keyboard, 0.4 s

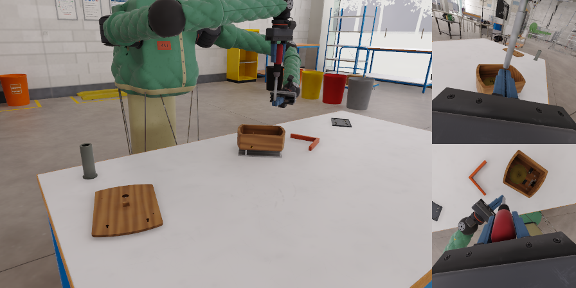R 255 114 1338, 0 100 0, -83 0 -56, 35. L 261 301 1345, -51 10 -85, -86 1 51, 1. Camera 477, 0 34 94, 100 -1 0

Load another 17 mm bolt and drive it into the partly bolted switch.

R> a1 s1 q29 x35 L> f1 x1
